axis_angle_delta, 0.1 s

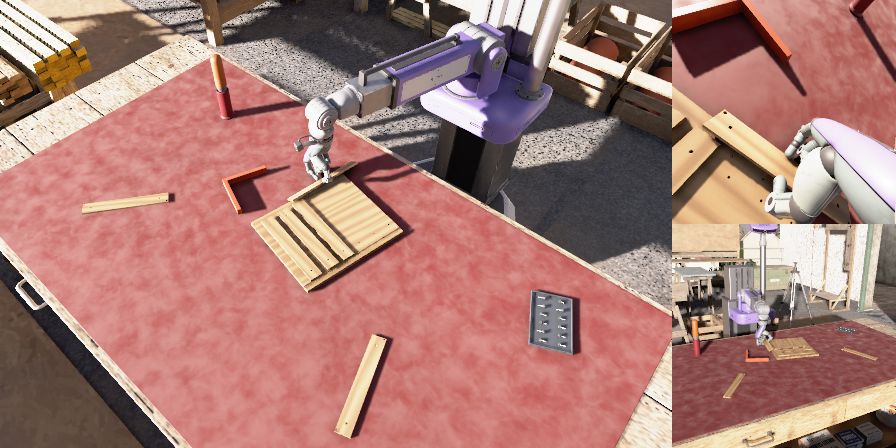R 617 -108 12, 12 54 -83, -17 -81 -56, 9, tips 17 26 105, 18 68 104, 7 32 70, -8 28 64, -17 31 57. Base. Camera 1370 607 1092, -47 -42 -77, -66 75 0

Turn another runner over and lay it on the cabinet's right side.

position: 0.0 0.2 -0.2; rotation: -0.94 -0.23 -0.23 0.1; gripper: 0.5; thumb: 0.0 0.2 -0.1; index: 0.0 -0.2 -0.1; middle: 0.0 0.0 0.0; ring: 0.0 0.0 -0.1; little: 0.1 0.0 0.1
